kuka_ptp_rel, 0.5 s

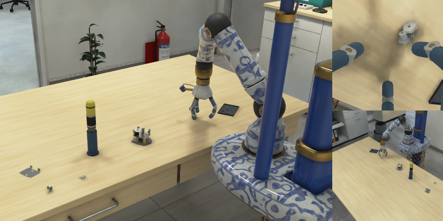R joints -26 37 -43 114 37 43 42, 472 -61 40, -1 0 -100, 15 -99 0, 73, tips 0 -44 146, 38 22 146, -39 23 146. Torso joints 455. Base. Camera -785 1140 884, 71 -56 -43, -61 -79 3

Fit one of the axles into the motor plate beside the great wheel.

PTP_REL {A1 -0.33, A2 8.62, A3 -3.27, A4 -13.12, A5 1.29, A6 14.36, A7 17.83}
GRIP(9.7)
SET_thumb({thumb_x 0.0, thumb_y 24.4, thumb_z -7.3})
SET_index({index_x -29.6, index_y -17.0, index_z -12.0})
SET_middle({middle_x 29.6, middle_y -17.1, middle_z -11.0})
SET_torso({t1 -1.0})
